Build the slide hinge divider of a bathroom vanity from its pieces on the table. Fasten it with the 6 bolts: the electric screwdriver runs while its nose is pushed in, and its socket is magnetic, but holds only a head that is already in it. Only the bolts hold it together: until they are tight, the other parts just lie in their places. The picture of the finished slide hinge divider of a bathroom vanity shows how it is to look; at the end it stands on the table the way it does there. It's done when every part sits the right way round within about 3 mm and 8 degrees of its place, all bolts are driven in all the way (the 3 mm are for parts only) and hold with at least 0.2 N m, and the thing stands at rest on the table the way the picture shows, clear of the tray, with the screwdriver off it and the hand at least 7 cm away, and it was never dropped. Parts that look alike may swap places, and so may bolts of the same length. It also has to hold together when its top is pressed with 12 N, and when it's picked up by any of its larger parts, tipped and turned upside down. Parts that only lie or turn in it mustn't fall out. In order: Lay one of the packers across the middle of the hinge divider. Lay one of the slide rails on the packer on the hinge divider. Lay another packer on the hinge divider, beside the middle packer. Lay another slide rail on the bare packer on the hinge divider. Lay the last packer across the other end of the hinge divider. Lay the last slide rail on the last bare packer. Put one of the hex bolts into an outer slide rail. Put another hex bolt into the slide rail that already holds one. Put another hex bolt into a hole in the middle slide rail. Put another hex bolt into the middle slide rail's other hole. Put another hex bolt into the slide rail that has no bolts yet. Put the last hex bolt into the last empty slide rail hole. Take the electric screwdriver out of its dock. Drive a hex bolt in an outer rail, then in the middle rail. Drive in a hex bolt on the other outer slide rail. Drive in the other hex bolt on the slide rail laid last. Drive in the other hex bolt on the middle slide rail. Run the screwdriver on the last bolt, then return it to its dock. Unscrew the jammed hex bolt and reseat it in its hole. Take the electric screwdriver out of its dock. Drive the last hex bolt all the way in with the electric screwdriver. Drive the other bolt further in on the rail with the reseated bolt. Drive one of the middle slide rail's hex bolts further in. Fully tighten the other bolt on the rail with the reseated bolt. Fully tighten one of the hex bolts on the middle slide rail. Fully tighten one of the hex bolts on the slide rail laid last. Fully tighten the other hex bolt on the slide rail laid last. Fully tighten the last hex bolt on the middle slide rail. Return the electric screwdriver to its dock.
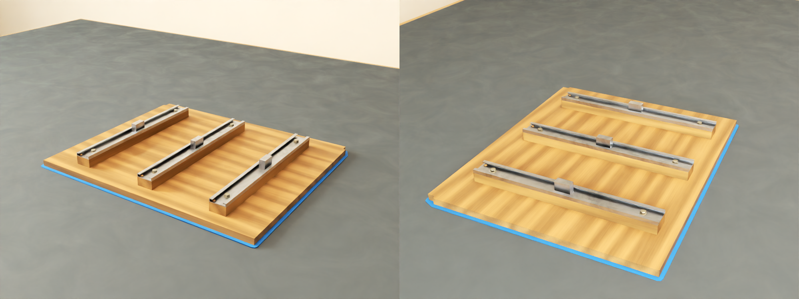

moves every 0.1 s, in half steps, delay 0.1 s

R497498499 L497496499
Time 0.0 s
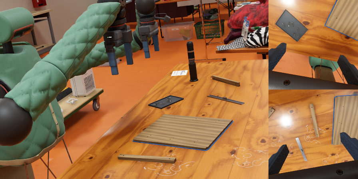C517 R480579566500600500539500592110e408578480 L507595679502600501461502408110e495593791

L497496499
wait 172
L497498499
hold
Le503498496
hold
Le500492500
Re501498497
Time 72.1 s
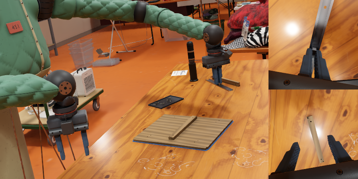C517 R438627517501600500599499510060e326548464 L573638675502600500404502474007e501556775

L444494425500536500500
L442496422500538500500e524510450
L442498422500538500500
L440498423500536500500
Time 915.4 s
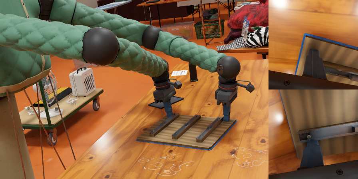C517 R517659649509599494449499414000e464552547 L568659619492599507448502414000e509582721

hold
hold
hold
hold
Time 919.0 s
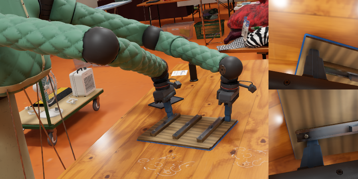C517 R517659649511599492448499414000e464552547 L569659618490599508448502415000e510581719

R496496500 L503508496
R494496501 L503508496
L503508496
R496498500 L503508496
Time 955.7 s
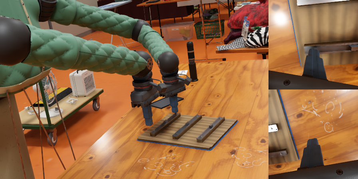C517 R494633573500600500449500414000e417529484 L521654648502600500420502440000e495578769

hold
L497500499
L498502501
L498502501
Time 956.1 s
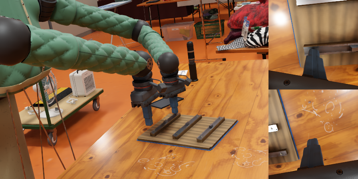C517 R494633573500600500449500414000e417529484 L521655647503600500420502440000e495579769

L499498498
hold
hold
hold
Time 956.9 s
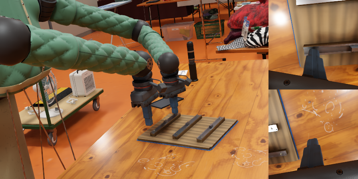C517 R494633573500600500449500414000e417529484 L521654648503600500420502440000e495579769

hold
hold
hold
L497498499
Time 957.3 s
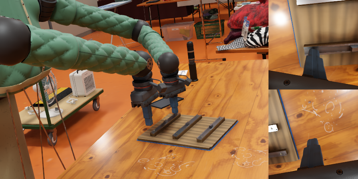C517 R494633573500600500449500414000e417529484 L521654648502600500420502440000e495579769

hold
L497500499
L500502500
hold
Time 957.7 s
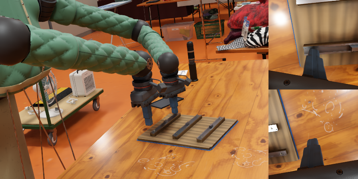C517 R494633573500600500449500414000e417529484 L521655648502600500420502440000e495579769

L497504499
hold
hold
hold
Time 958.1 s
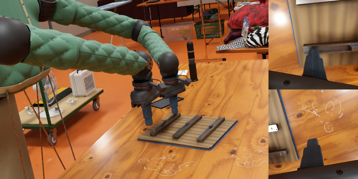C517 R494633573500600500449500414000e417529484 L521655648502600500420502440000e495579769

L499498498
L497498499
hold
hold
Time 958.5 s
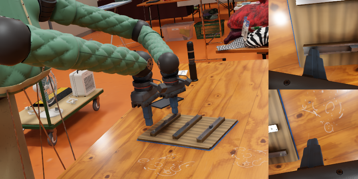C517 R495634573500600500449500414000e417529484 L521655647502600500420502440000e495579769

hold
hold
hold
hold
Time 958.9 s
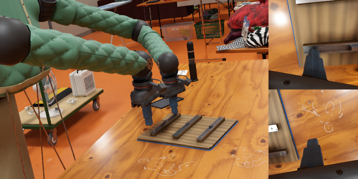C517 R494633573500600500449500414000e417529484 L521655648502600500420502440000e495579769

hold
hold
L497500499
L497502499
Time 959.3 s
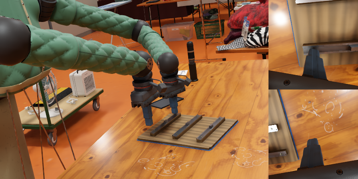C517 R494633573500600500449500414000e417529484 L521655648502600500420502440000e495579769

L498504501
hold
L498508501
hold
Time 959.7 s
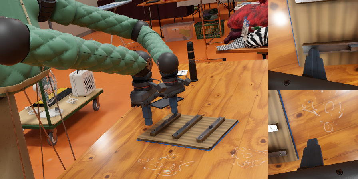C517 R494633573500600500449500414000e417529484 L521655648503600500420502440000e495579769

L499498498
hold
hold
L498498501
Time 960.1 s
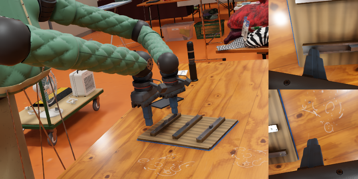C517 R495634573500600500449500414000e417529484 L521655647503600500420502440000e495579769

hold
hold
hold
hold
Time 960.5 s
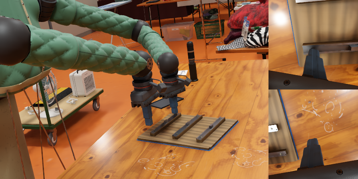C517 R494633573500600500449500414000e417529484 L521655648502600500420502440000e495579769

hold
hold
hold
hold
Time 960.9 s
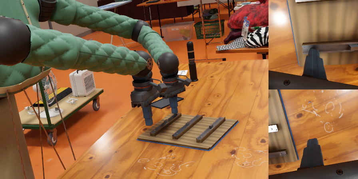C517 R494633573500600500449500414000e417529484 L521655648502600500420502440000e495579769

hold
hold
hold
hold
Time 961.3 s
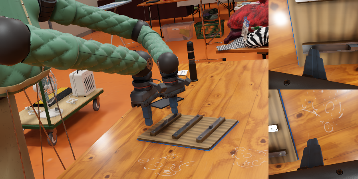C517 R494633573500600500449500414000e417529484 L521655648502600500420502440000e495579769

hold
hold
hold
hold
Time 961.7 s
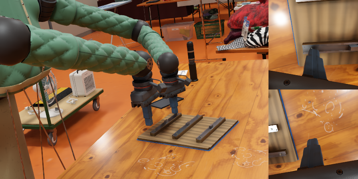C517 R494633573500600500449500414000e417529484 L521655648503600500420502440000e495579769

hold
hold
hold
hold
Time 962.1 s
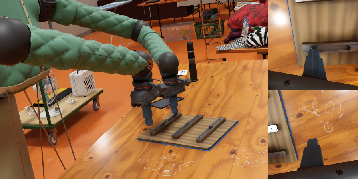C517 R494633573500600500449500414000e417529484 L521655648502600500420502440000e495579769

hold
hold
hold
hold
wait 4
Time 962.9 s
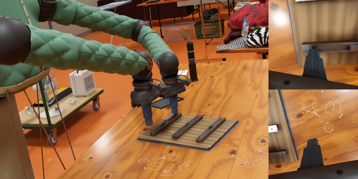C517 R494633573500600500449500414000e417529484 L521655648503600500420502440000e495579769

hold
hold
hold
hold
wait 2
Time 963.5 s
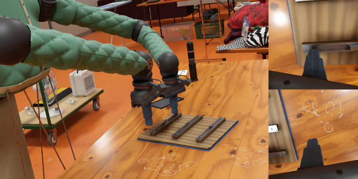C517 R494633573500600500449500414000e417529484 L521655648502600500420502440000e495579769

hold
hold
hold
hold
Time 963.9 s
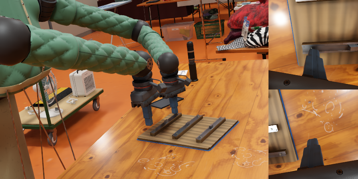C517 R494633573500600500449500414000e417529484 L521655648502600500420502440000e495579769

hold
L497498499
hold
hold
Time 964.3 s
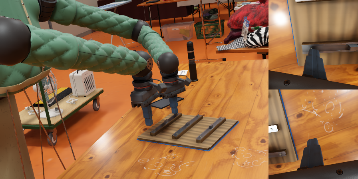C517 R494633573500600500449500414000e417529484 L521655648502600500420502440000e495579769

hold
hold
hold
hold
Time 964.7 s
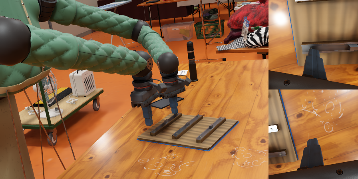C517 R494633573500600500449500414000e417529484 L521655648503600500420502440000e495579769

hold
hold
L497494499
L499488498500502500518
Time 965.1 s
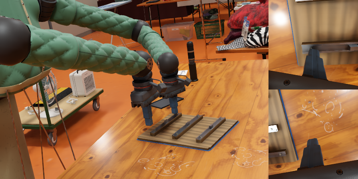C517 R494633573500600500449500414000e417529484 L521655648502600500420502440000e495579769

L502484499500512500500
L502482499500522500500
L500488500500528500500
L497496499500526500500
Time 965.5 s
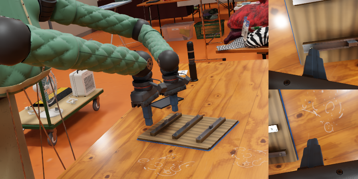C517 R494633573500600500449500414000e417529484 L521652648502600500414502449000e495577770

L497500499500516500500
L497498499
hold
hold
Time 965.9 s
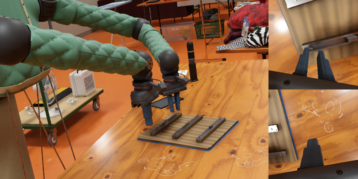C517 R494633573500600500449500414000e417529484 L521652648502600499410501457018e496577770

hold
hold
hold
hold
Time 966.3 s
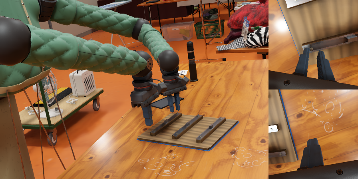C517 R494633573500600500449500414000e417529484 L521652648502600499410501457018e496577770

hold
hold
hold
hold
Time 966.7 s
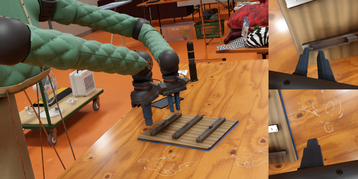C517 R494633573500600500449500414000e417529484 L521652648502600499410501457018e496577770

hold
hold
hold
hold
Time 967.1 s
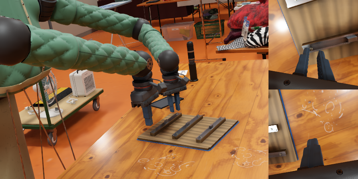C517 R494633573500600500449500414000e417529484 L521652648502600499410501457018e496577770

hold
hold
hold
hold
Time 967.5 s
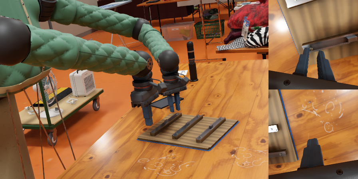C517 R494633573500600500449500414000e417529484 L521652648502600499410501457018e496577770

hold
hold
hold
hold
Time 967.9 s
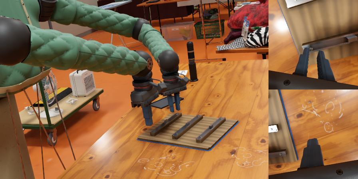C517 R494633573500600500449500414000e417529484 L521652648502600499410501457018e496577770

hold
hold
hold
hold
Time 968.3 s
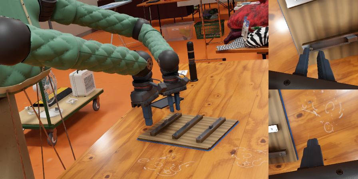C517 R494633573500600500449500414000e417529484 L521652648502600499410501457018e496577770

hold
hold
hold
hold
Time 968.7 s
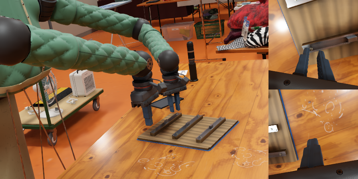C517 R494633573500600500449500414000e417529484 L521652648502600499410501457018e496577770

hold
hold
hold
hold
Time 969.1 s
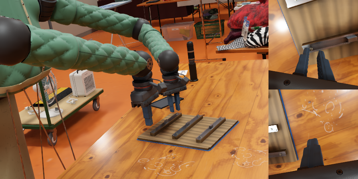C517 R494633573500600500449500414000e417529484 L521652648502600499410501457018e496577770

hold
hold
hold
hold
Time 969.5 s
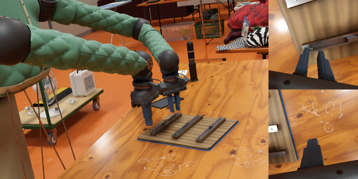C517 R494633573500600500449500414000e417529484 L521652648502600499410501457018e496577770

hold
hold
hold
hold
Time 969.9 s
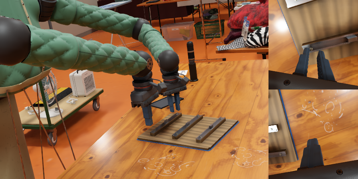C517 R494633573500600500449500414000e417529484 L521652648502600499410501457018e496577770

hold
hold
hold
hold
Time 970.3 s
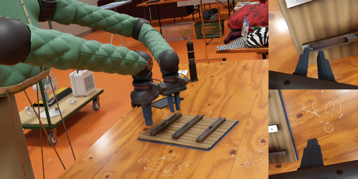C517 R494633573500600500449500414000e417529484 L521652648502600499410501457018e496577770

hold
hold
hold
hold
